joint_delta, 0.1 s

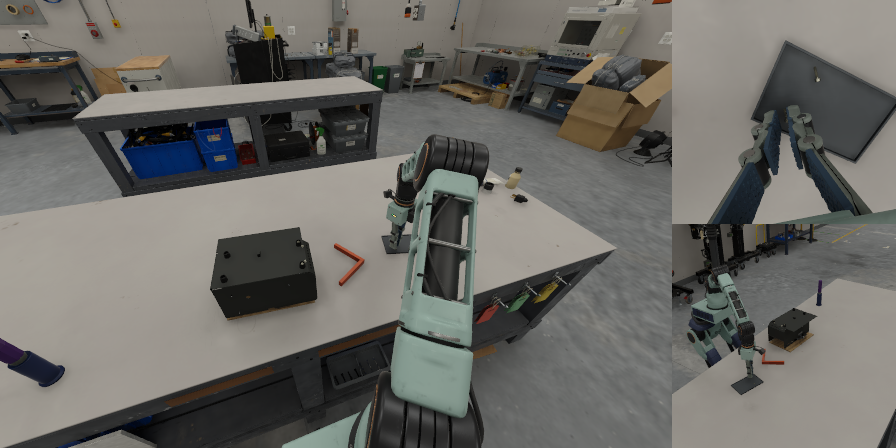R joints 36 55 9 72 -9 54 -51, 559 -314 39, 0 0 -100, 43 -90 0, 11. Torso joints 305. Base. Camera 0 108 691, 72 -25 -65, -32 -95 0

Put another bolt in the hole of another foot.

R497508496496502496511501 B500500500
